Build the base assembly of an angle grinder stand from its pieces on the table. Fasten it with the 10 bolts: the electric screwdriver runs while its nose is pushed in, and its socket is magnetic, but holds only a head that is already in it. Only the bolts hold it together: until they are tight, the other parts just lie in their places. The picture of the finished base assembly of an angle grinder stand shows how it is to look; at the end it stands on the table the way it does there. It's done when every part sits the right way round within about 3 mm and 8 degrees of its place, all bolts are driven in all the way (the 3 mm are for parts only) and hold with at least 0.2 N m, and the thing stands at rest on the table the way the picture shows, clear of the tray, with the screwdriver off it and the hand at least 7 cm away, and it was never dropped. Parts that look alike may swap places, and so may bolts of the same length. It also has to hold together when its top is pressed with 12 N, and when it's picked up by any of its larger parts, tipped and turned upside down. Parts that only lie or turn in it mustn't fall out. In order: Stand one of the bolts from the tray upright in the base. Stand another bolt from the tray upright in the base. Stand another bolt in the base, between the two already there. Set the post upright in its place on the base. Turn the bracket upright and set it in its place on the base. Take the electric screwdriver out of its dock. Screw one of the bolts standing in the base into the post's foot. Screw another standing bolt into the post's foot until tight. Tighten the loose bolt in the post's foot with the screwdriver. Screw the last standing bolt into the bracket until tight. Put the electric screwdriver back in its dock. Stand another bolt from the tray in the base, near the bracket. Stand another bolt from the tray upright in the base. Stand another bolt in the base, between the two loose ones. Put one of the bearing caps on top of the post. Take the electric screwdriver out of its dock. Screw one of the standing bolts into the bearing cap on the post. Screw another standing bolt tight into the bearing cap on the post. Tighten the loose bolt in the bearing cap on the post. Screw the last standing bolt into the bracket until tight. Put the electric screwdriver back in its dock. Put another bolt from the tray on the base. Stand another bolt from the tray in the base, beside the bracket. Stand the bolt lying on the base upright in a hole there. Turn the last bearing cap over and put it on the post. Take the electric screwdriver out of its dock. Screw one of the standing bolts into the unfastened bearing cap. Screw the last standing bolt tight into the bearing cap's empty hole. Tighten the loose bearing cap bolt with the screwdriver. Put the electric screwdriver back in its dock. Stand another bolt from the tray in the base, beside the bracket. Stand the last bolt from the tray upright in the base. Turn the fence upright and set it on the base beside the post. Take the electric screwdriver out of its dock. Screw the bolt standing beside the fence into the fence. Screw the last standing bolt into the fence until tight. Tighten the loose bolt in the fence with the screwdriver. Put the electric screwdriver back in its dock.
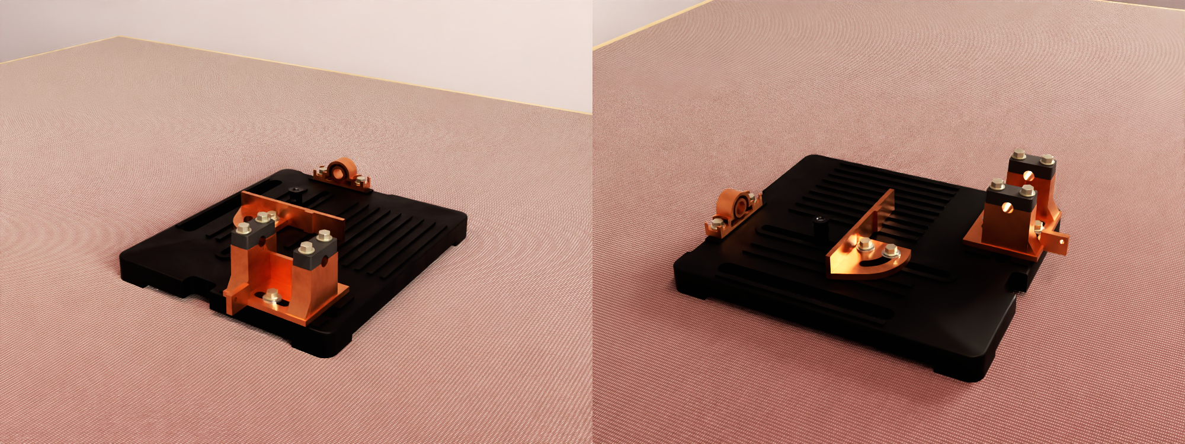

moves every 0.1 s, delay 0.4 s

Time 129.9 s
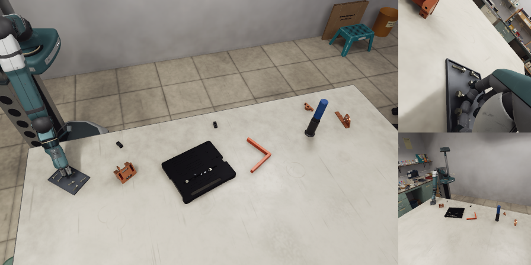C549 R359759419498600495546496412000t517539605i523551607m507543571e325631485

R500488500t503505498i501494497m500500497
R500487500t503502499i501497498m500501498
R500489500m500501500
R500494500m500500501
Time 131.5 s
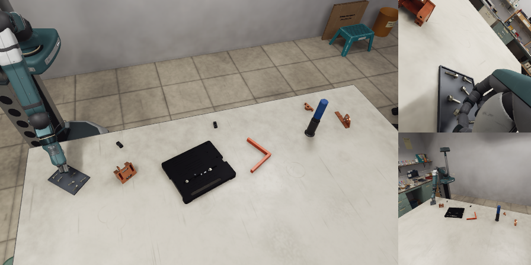C549 R359754419498600495546496412000t518538606i520551608m507545565e324627487

R500462500
R500460499
R501465499501500500500
R500475500
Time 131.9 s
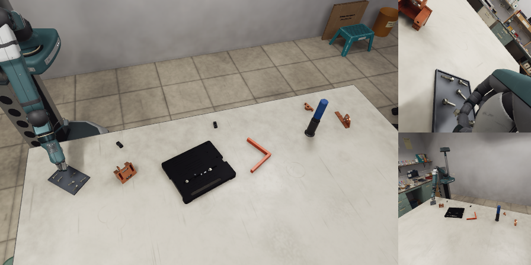C549 R359746419498600494546496411000t518538606i519551608m507545563e323621490

R500486501
hold
hold
hold
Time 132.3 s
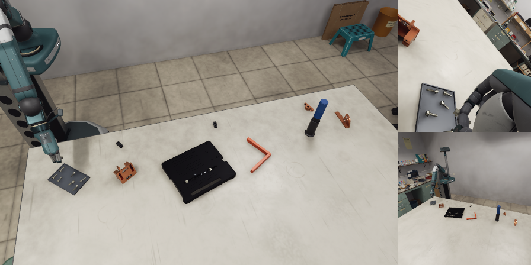C549 R359732419498600495546496411000t518538606i519551608m507545563e320613497

hold
R500499500
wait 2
B505500500
B514500500
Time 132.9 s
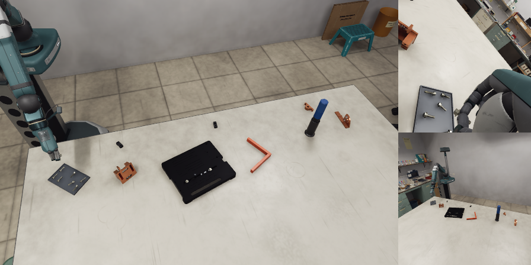C549 R359731419498600495546497411000t518538606i519551608m507545563e320612497

B525500500
R502501500 B535500500
B544500500
B551500500
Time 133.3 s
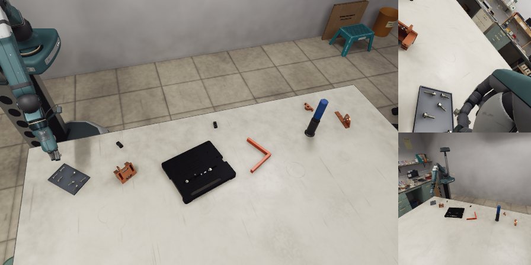C549 R361731419498600495546497411000t518538606i519551608m507545563e322612497

B558500500
B564500500
B568500500
B571500500
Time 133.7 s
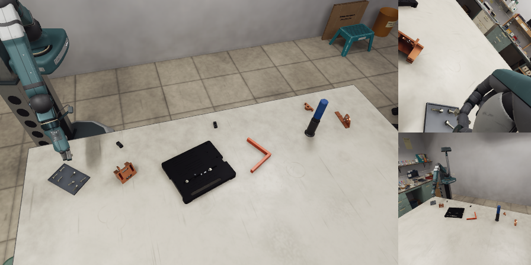C549 R375731419498600495546497411000t518538606i519551608m507545563e339612497

B573500500
B573500500
B571500500
B569500500
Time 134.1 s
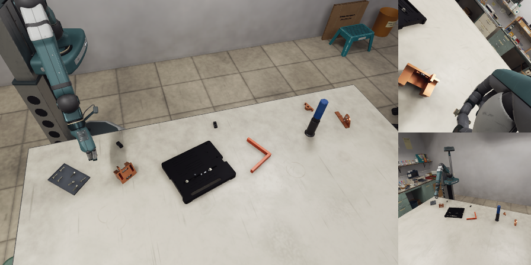C549 R402731419498600495546497411000t518538606i519551608m507545563e366612497

B565500499
B559500499
B552500500
B544500500
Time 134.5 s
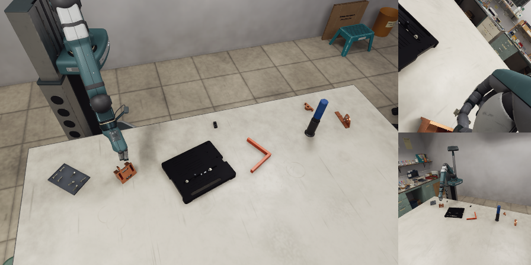C549 R431731419498600495546497411000t518538606i519551608m507545563e396612497

B536500500
B526500500
B516500500
B507500500
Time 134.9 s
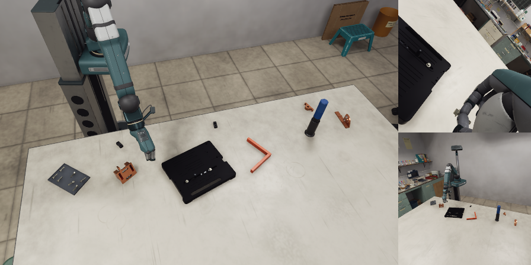C549 R455731418498600495546497411000t518538606i519551608m507545563e418612497

hold
hold
hold
hold
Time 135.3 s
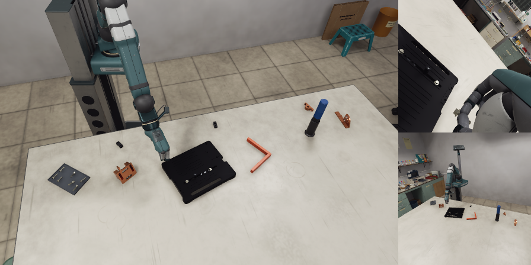C549 R465731418497600495546497411000t518538606i519551608m507545563e426612497

hold
hold
hold
hold
hold
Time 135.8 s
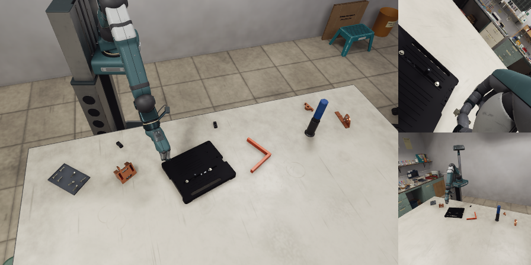C549 R465731418498600495546497411000t518538606i519551608m507545563e426612497

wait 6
R504502499
R509504499499499499500
R518510497497498499500
R526515496496496498500
R534519495496496497500
R540521494495495496500
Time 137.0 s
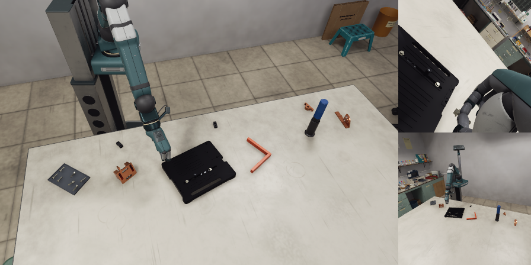C549 R466732418498600495547496412000t518538606i519551608m507545563e426613496

R543522493494495496500
R543523493494495496500
R540521493495496496500
R535519494495496496500
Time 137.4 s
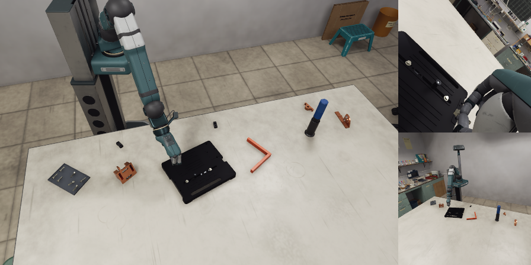C549 R479739416502599489551489415000t518538606i519551608m507545563e433621493

R527513495496497496500
R518509497
R510504499499499498500i502490492
hold
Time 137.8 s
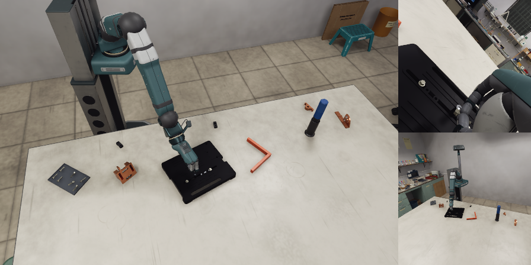C549 R497748412509598482556480420000t518538606i519551608m507545563e441633490

Rt501509496
hold
hold
hold
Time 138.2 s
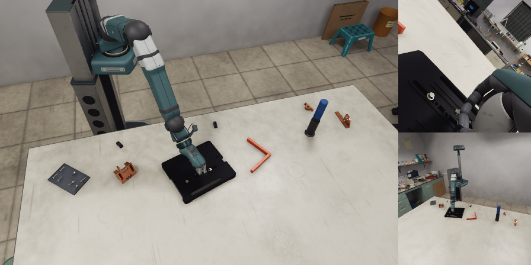C549 R500750411511598481557478421000t518538606i520551608m507545563e444637489

hold
R500500500500500500500
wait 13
R500503499
R500507499
R500508499
R500507499499500500500
hold
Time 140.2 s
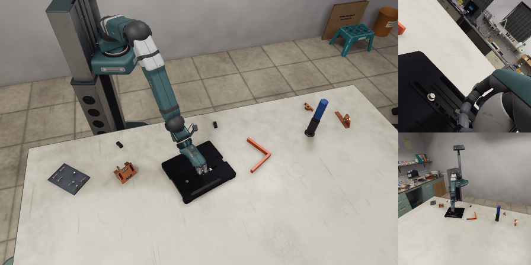C549 R501750411511597480557478421000t518538606i520551608m507545563e444637489

R500501499
hold
hold
hold
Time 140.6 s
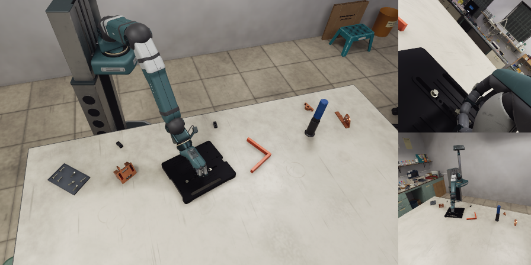C549 R500753411511597480557477421000t518538606i520551608m507545563e444640488

hold
Rt501508496
Rt500504498i500495497
Rt500499500i500501500
Rt500497500i500502500
Rt500495501i500504500
Rt500491500i499511500m500499503
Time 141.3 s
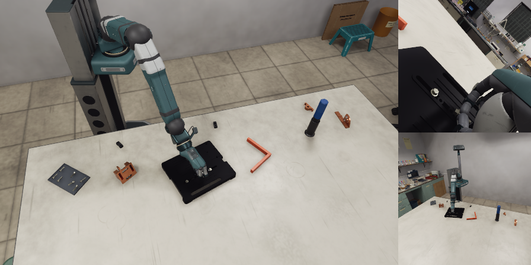C549 R501753411511597480557477421000t518538606i520551608m507545563e444640488

Rt500495501m500499506
Rt500498500i499507500
Rm500500506
Rm500500506
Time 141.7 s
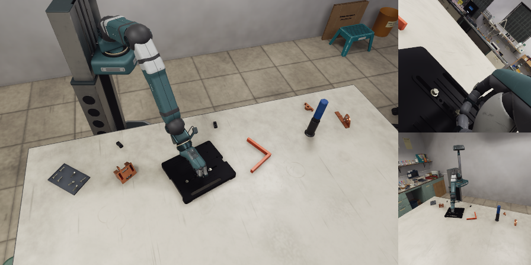C549 R501753411511597480557477421000t518535607i520554608m507545563e444640488

Ri499500500
hold
hold
hold
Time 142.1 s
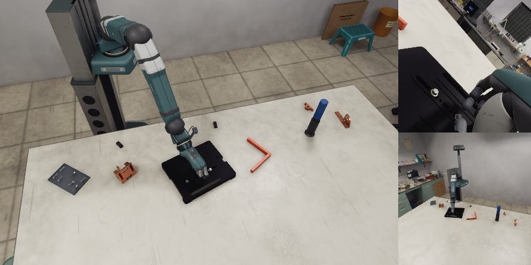C549 R501753411511597480557477421007t518531607i518563608m507544571e444640488

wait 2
Rt499500499
R500499500
R500496500
R499492501
R497487504t500500501
R496485505
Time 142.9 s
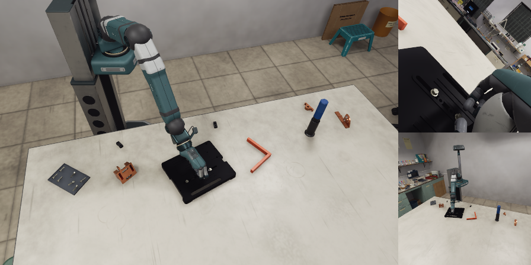C549 R501753411511597480557477421007t517532606i518563608m507544574e444640488

R496488506
R497492505t501500500
hold
hold
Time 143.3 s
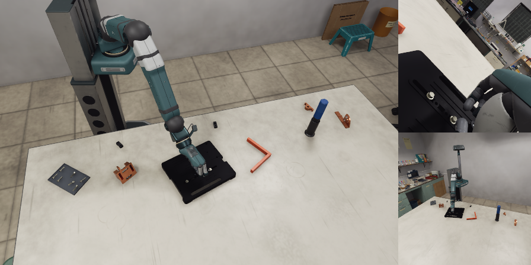C549 R499748412511597479557477421007t517531607i518563608m507544574e443635489

hold
R500500500
hold
hold
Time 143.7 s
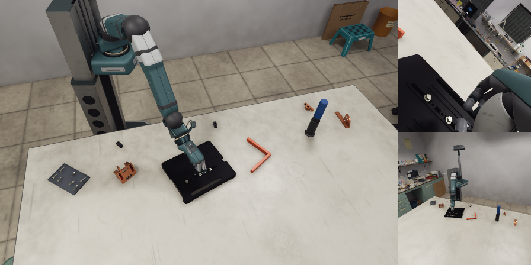C549 R499746413511597480557477421007t518531607i518563608m507544574e443633490

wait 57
Rt500498502i500502503m499500502
Rt500490511i498512513m499499515
Rt499474518i502528518m498515537
Rt498463514i502536512m498547547
Rt498468506i505526503m500561535
Rt498480499i506512499m502544515
Rt499491499i505507499m502525502
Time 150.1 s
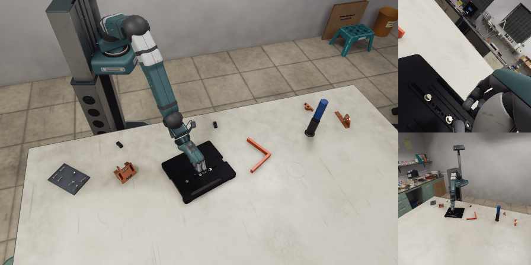C549 R499746413511597480557477421023t518522617i516576622m506543590e443633490

hold
hold
hold
hold
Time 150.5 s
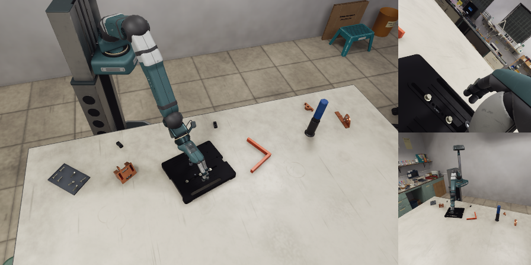C549 R499746413511597480557477421096t515489623i523603625m506601625e443633490

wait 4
R498500500500501500500
R495499500501502498500
R489498500501505496500i500501500
R482497500501508494500
R475497500502510492500t500501501m500499500
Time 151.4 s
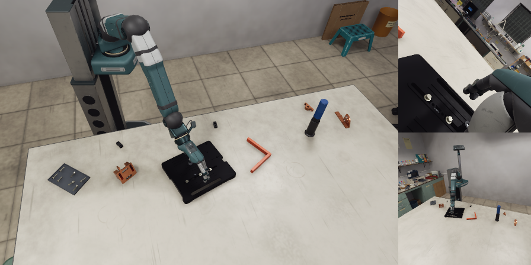C549 R499746413511597480556477421096t515488623i524604625m506606626e443633490

R470496500502513490500
R467496501502514488500t500502501i500499501m500498500
R466496502502514488500
R466496503502514488500t500502501i500498501m500498500
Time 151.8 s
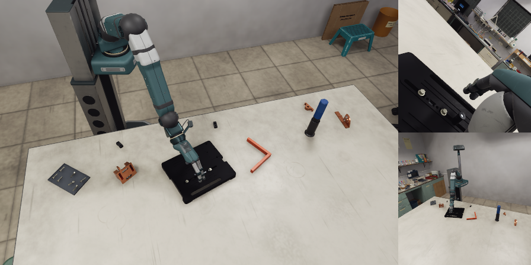C549 R492745413517597480546474415096t515488623i524605625m506606626e440630490

R467497504502514488500
R468497505502513487500t500503501
R468497505502513487500t500501500
R467497505501513487500t500502501
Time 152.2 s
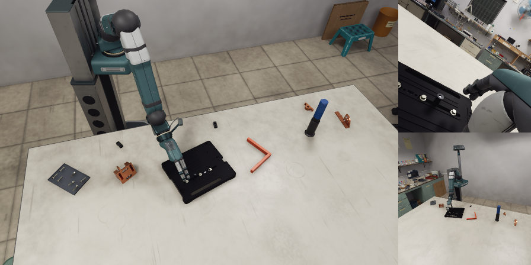C549 R479743414530593478524471407096t515490624i524603625m506604625e434627489

R467496506501513487500t500506501i500497501m500497500
R468497508501512487500t500511502i500494501m500494500
R469496509501512487500t500518503i499491502m500491501
R469497509501512487500t500517502i499492501m500492500
